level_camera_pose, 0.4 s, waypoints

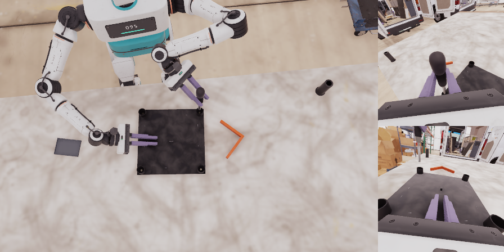R -166 1347 298, 93 36 2, 3 0 -100, 17. L 49 1161 428, 64 55 -53, -64 1 -77, 29. Base. Camera 1375, -1 96 26, 100 1 0
R458837325593536502503500400017 L512790357564555447436501423029 B500500500

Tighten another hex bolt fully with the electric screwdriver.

R458838325592538502502500400017 L512792357564556447436501423000
